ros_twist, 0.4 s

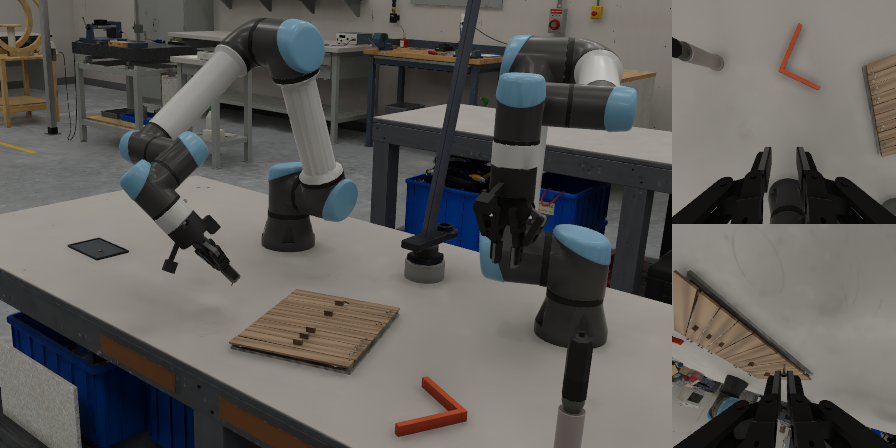R 500 -168 99, -47 48 -74, -40 -86 -31, 6. L 399 432 271, 1 1 -100, 0 -100 -1, 28. Camera 1555 1042 698, -72 -62 -29, -66 75 3

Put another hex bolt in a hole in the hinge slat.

right_twist: {linear: {x: 0.016, y: 0.225, z: -0.004}, angular: {x: 0.05, y: 0.34, z: 0.10}}
right_gripper: {position: 0.000}
left_twist: {linear: {x: 0.000, y: 0.000, z: 0.000}, angular: {x: 0.00, y: 0.00, z: 0.00}}
left_gripper: {position: 0.028}
